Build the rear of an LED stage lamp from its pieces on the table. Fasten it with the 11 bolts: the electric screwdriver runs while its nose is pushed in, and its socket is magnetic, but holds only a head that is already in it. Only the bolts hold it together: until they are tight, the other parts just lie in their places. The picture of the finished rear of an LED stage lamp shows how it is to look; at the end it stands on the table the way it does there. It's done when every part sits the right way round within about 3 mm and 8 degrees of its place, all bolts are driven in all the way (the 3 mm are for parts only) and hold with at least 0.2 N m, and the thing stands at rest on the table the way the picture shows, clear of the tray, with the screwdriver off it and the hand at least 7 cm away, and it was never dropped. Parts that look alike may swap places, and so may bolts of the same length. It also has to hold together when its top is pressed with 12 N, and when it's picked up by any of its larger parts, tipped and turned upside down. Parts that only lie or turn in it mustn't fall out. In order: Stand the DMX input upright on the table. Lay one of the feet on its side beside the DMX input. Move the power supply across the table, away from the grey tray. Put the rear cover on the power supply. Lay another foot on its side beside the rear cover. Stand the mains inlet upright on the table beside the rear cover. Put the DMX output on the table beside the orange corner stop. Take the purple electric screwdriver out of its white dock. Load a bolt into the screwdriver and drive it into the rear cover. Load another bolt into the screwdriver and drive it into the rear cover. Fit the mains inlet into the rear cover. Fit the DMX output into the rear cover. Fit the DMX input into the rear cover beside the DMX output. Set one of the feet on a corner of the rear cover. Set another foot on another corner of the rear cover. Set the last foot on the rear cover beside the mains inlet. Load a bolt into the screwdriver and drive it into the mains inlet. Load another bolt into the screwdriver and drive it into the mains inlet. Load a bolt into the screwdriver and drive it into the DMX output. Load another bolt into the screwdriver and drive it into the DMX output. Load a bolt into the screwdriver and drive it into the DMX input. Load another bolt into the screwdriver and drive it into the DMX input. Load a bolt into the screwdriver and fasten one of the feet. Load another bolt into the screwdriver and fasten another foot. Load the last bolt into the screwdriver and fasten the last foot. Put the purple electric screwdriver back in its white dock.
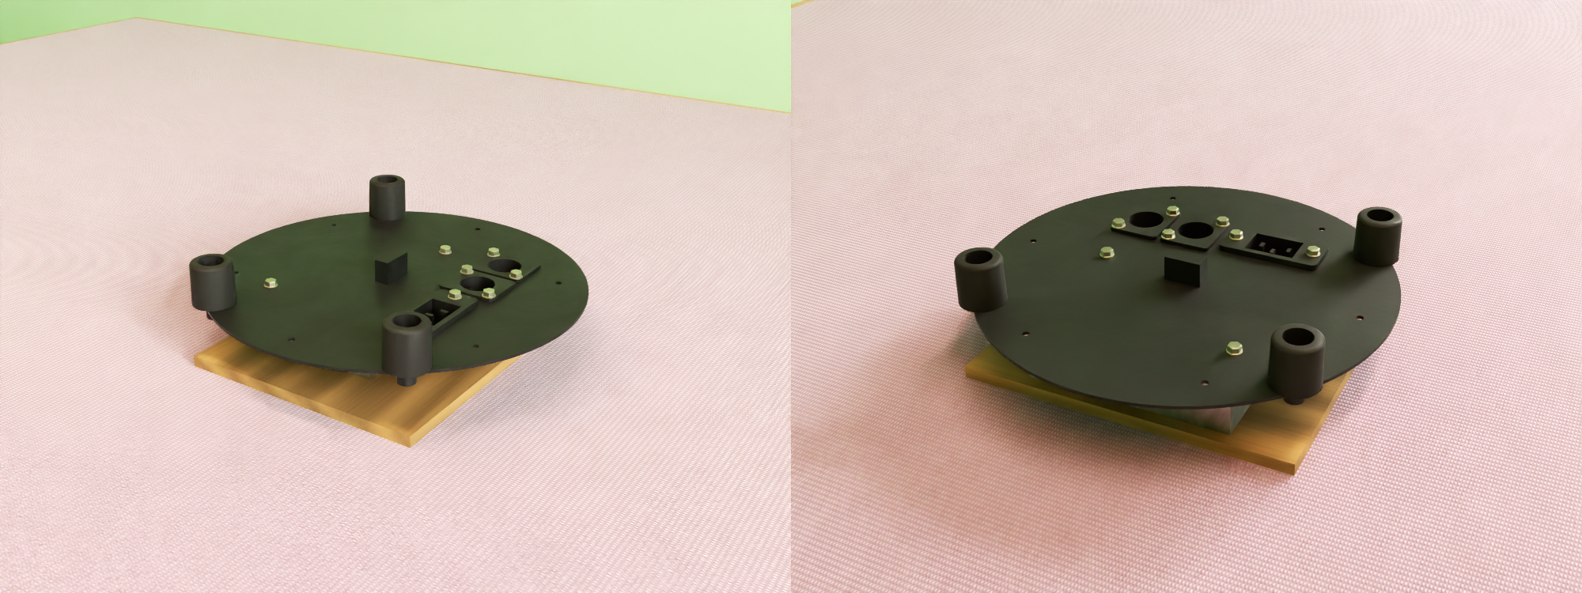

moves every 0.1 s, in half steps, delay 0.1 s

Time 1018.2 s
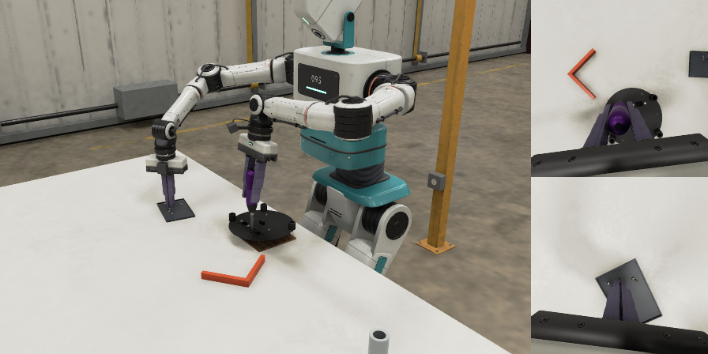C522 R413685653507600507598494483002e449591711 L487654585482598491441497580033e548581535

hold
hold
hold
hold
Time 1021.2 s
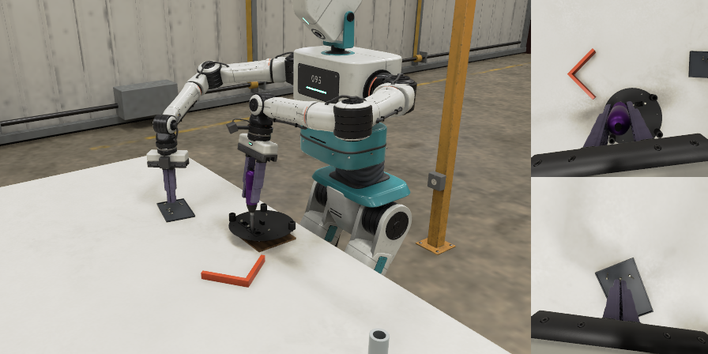C522 R417680650507600498599494511002e450589717 L487654585482598491441497580033e548581535

R545492484469428501500
R545494482468428507500
R545496482467428511500
R545496484466428514500
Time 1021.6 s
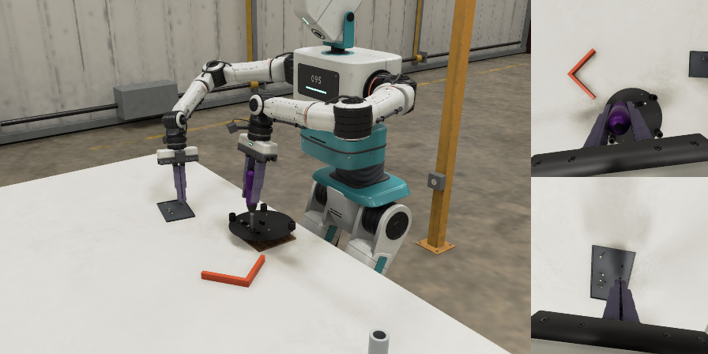C522 R425679645507598480582506557002e454592729 L487654585482598491441497580033e548581535

R545494482465430518500
R545492482464432522500
R545490482463434526500
R543490482462436530500
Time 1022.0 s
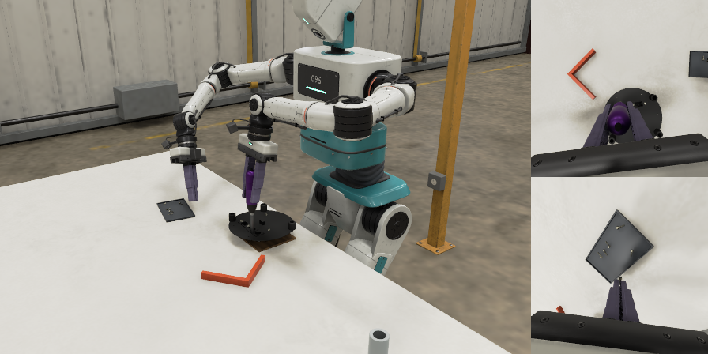C522 R438676639508589455533541585002e459595739 L487654585482598491441497580033e548581535

R541492481462438532500
R543490483461440536500
R544490486458442539500
R544490486457446543500
